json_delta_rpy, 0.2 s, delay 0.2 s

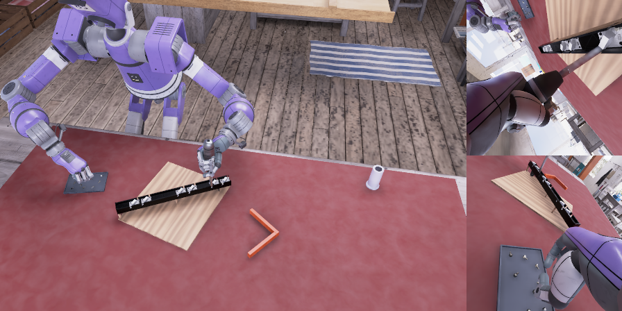R 512 -34 42, -1 1 -100, 27 96 0, 3, tips 18 34 107, 18 61 108, 7 43 74, -10 40 66. L 520 453 176, 96 20 -19, -17 97 16, 0, tips 37 -65 102, 20 -35 71, 5 -35 70, -9 -31 66. Base. Camera 1317 710 1082, -70 -15 -70, -21 98 -1

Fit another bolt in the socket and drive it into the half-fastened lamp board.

{"right": {"position": {"x": -5.3, "y": -1.3, "z": -0.1}, "rotation": {"roll": -0.3, "pitch": 0.4, "yaw": -12.5}}, "left": {"ring": {"ring_x": -1.2, "ring_y": -1.0, "ring_z": 0.0}}}
